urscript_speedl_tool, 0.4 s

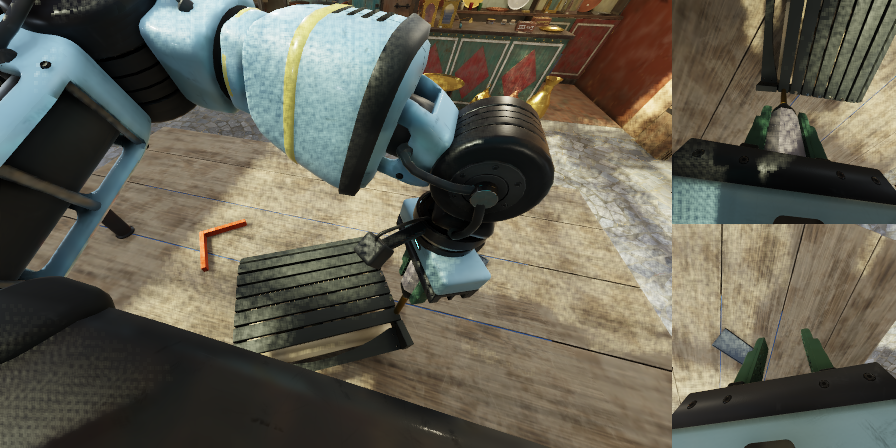R 507 285 116, 0 100 -1, 22 -1 -98, 46. L 112 306 145, 0 100 0, -14 0 99, 34. Base. Head 15 50. Camera 542, 0 77 64, 100 0 0

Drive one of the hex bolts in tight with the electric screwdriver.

speedl(in_tool([0.000, 0.000, 0.000, 0.00, 0.00, 0.00]), a=5) # right
rq_move(148) # right
speedl(in_tool([0.001, -0.002, 0.004, 0.01, 0.00, -0.12]), a=5) # left
rq_move(254) # left
set_base([0.000, 0.000, 0.000])
set_head([0.00, 0.00])
